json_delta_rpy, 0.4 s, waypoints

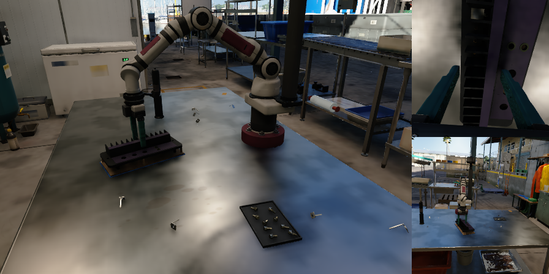R 485 -8 65, 0 0 -100, -30 96 0, 64. Camera 518 965 480, -25 -88 -40, -96 29 -2

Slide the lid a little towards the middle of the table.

{"arm": {"position": {"x": 1.1, "y": -0.4, "z": -4.6}, "rotation": {"roll": 0.2, "pitch": 0.4, "yaw": 0.0}}}
